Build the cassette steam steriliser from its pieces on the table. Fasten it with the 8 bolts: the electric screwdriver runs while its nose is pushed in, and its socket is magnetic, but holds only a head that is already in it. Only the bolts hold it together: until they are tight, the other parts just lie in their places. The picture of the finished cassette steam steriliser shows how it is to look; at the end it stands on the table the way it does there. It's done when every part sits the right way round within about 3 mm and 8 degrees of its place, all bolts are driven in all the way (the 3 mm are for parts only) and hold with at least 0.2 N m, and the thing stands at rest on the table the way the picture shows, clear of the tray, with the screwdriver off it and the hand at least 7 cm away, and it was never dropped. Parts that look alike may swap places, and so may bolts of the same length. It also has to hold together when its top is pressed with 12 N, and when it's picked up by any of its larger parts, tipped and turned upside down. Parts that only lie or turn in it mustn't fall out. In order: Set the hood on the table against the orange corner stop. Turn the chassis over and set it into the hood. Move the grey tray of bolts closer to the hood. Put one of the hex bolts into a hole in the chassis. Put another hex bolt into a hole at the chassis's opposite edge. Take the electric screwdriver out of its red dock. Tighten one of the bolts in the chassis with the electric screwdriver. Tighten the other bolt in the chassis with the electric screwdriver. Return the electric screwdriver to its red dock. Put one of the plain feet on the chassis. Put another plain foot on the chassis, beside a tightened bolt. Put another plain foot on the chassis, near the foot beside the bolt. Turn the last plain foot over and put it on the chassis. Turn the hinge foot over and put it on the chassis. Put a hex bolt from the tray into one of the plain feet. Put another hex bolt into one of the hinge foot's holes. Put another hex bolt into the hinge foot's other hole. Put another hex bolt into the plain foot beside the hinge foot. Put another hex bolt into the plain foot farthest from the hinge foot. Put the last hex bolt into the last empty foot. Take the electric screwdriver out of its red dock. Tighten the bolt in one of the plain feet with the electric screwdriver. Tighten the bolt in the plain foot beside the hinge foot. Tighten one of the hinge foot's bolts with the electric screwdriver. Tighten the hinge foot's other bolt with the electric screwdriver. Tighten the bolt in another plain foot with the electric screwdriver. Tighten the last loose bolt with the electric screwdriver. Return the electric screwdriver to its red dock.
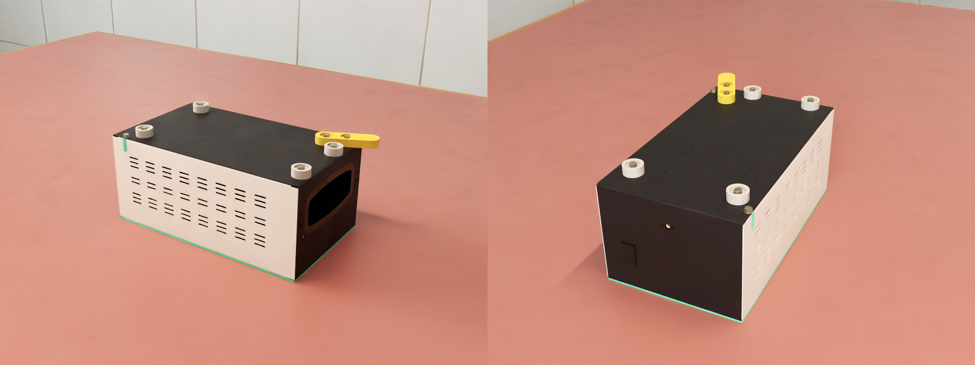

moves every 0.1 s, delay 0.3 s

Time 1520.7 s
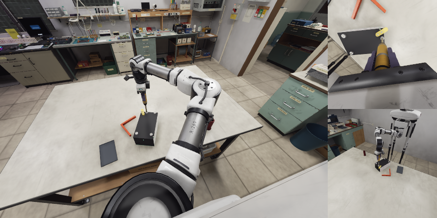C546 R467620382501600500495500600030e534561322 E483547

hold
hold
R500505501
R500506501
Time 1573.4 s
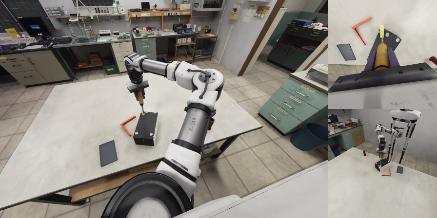C546 R462616377501600500583500555030e532553321 E483547

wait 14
R500500500
R500502500
R500504500
R500505499
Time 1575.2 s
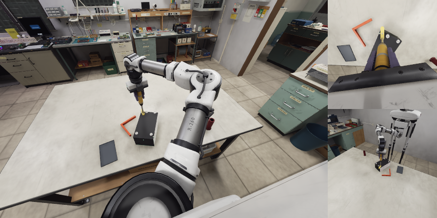C546 R461617378500600500583500555030e532554321 E483547

R500506499
R500506500
hold
R500504500
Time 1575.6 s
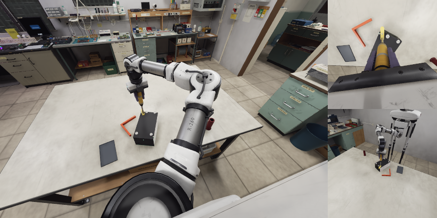C546 R461618378501600500583499555030e532554321 E483547

R500504500
R500505500
R500505501
R500505501
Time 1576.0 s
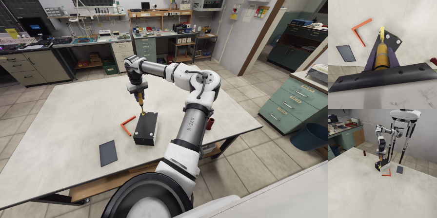C546 R461619378501600500583499555030e532555322 E483547

hold
R500505501
hold
R500505501
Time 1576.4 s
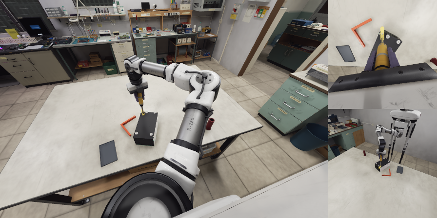C546 R461619378501600500583500555030e531555322 E483547

hold
R500505500
hold
R500505501
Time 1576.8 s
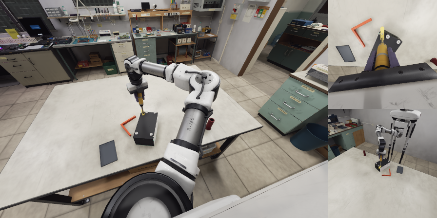C546 R461620378501600499583500556030e531555322 E483547

hold
hold
hold
hold
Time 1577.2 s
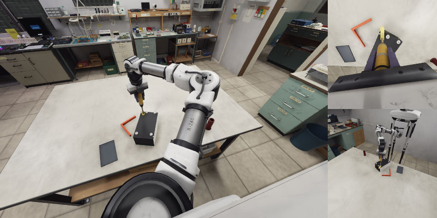C546 R461620378501600500583500556030e531555322 E483547

hold
hold
hold
hold
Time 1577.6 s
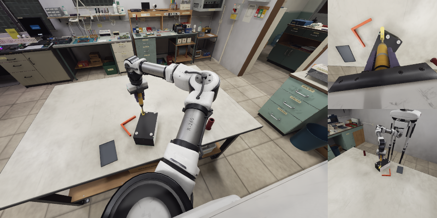C546 R461620378501600499583500556030e531555322 E483547

hold
R501505500
hold
R500505501
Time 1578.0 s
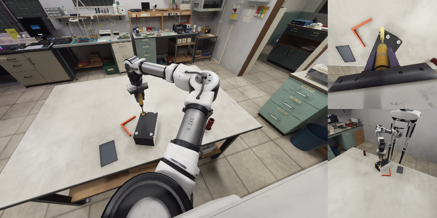C546 R461620378501600499583500556030e531555322 E483547

R500505501
R500506501
hold
hold
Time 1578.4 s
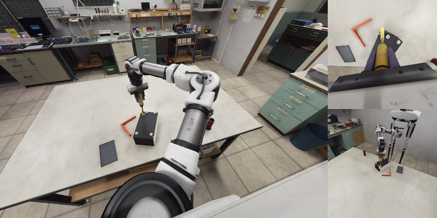C546 R461620378501600500583500556030e531556322 E483547

hold
hold
R500505501
R500506501
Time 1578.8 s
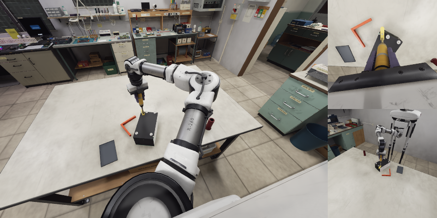C546 R461621378501600500583500556030e531556322 E483547

hold
hold
hold
hold
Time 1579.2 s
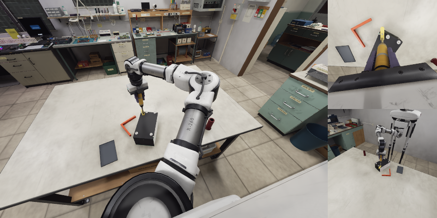C546 R461621378501600499583500556030e531556322 E483547

hold
hold
hold
hold
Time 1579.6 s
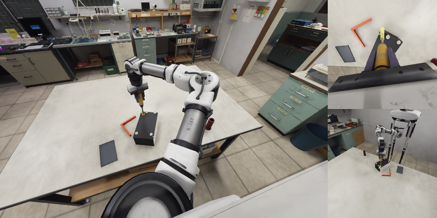C546 R461621378501600499583500556030e531556322 E483547

R500506500
hold
hold
R501505501
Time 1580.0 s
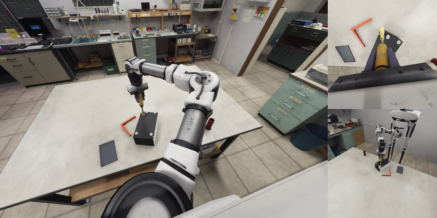C546 R461621378501600500583500556030e531556322 E483547

hold
R500506501
hold
hold
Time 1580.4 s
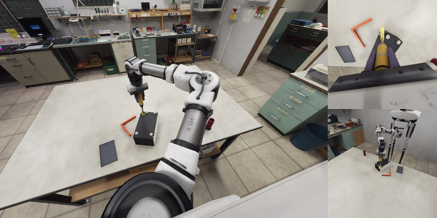C546 R461621378501600500583500556030e532556322 E483547

hold
hold
hold
Re500496499
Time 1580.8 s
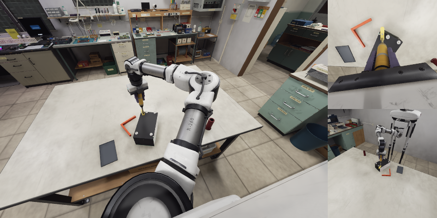C546 R461621378501600500583500556030e531556322 E483547

hold
hold
hold
hold
hold
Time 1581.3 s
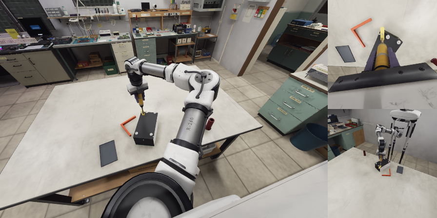C546 R461621378501600500583500556030e531554322 E483547

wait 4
R501505500
R500504500
R500502500
R501499499501501501500
R502499495505501501500
R503501489510500502500
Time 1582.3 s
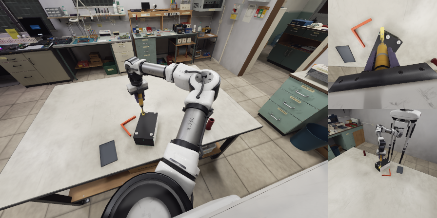C546 R461621378501600500583499556030e531554322 E483547

R504502485514500503500
R505504483516500504500
R505505482516500503500e527495480
R505506482516500503500e527506482
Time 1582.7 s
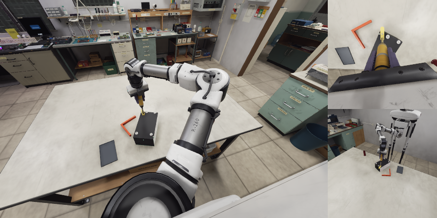C546 R462620374497599513584495555030e539551316 E483547

R504505485513500503500
R502501490508500502500e514506491
R501498495504500501500
R500496498
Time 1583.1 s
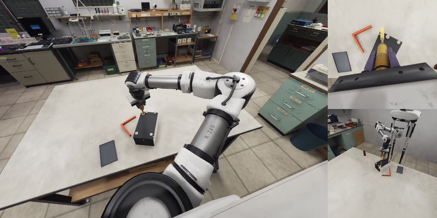C546 R464622366492593536584487553030e550551308 E483547

hold
R500498500
hold
hold
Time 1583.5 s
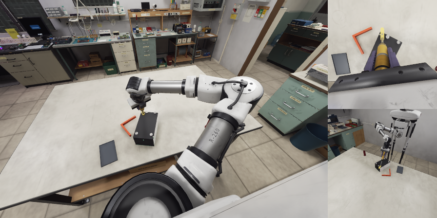C546 R464622365491592539584486552030e552552307 E483547

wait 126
R500498499
R500496499
R499493493498501500500
R497489484493504499500
R493488472488507498500e493498505
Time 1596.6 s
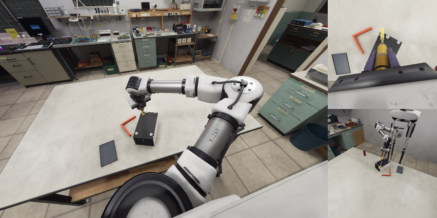C546 R464621364491592539584486552030e552551307 E483547

R490488459483509498500e491506510
R489491451481510498500
R488495451481510498500
R490499459484509498500
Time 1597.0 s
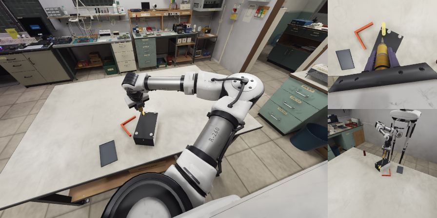C546 R463617356495596528588491547030e549551309 E483547

R493501472489506499500
R496502484494503500500
R498501493497501500500
hold
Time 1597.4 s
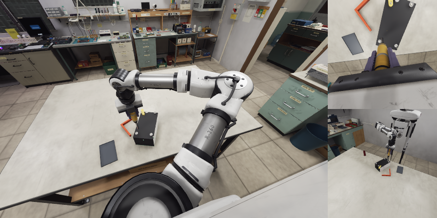C546 R458615337500600504593499536030e545550312 E483547

hold
hold
hold
hold
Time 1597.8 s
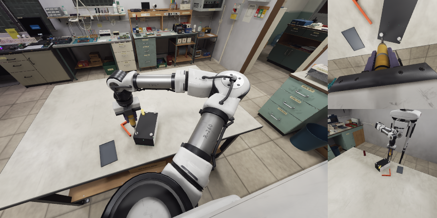C546 R458616335500600500594500535030e545551312 E483547

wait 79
R499499501500501499500
R496499502500501498500
R492499505500500496500
R488500507500500493500
R487501508500500493500
R490501506500500494500
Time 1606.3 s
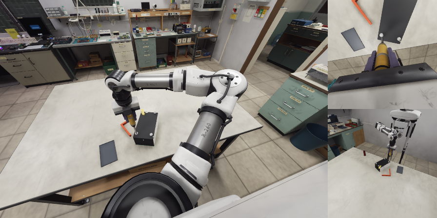C546 R456616336503600500594497534030e541549314 E483547

R495502503
R498502501500500499500
R500501500
hold
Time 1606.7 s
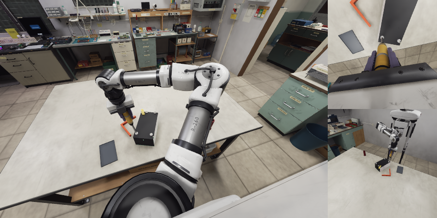C546 R452617338512599499593489534030e532548318 E483547

hold
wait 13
R500501500
R500503500
R500504500
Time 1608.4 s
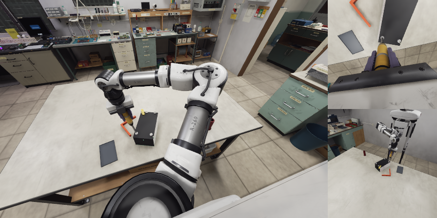C546 R452618338512599499593489534030e532548319 E483547

R500504500
R500504500
R500505500
hold
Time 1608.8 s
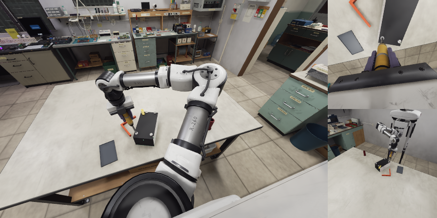C546 R452619338512599499593489534030e532548319 E483547

hold
R501503500500500502500
R504504500500500504500
R506504500500500505500
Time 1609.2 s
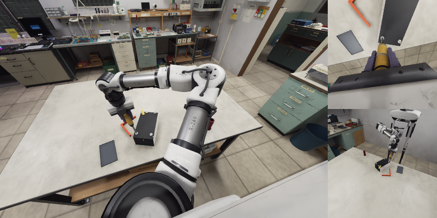C546 R452620338513599499593488534030e532549319 E483547

R507503500500500506500
R507504500500500506500
R506504500501500505500
R505504500501500504500
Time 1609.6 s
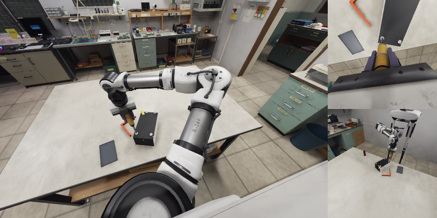C546 R454620338507600499594494534030e537550317 E483547

R503504500
R502504500500500501500
hold
hold
